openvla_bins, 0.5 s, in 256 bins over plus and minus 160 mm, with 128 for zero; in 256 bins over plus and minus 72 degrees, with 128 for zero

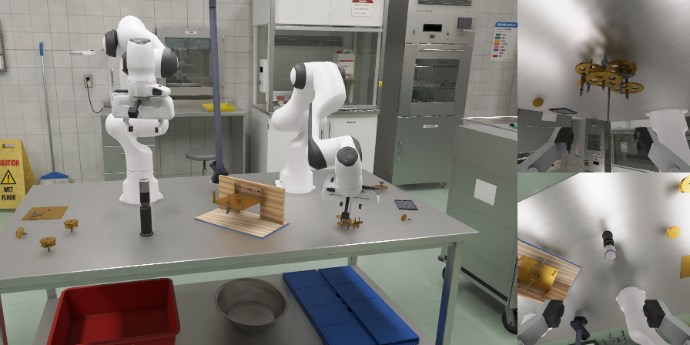R -380 -146 1550, -2 96 27, -100 -5 8, 80. L 338 117 1723, 19 61 77, -94 -11 32, 61. Camera 663, 2 -96 -26

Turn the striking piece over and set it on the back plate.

128 128 128 128 128 128 255 102 131 133 141 187 130 194
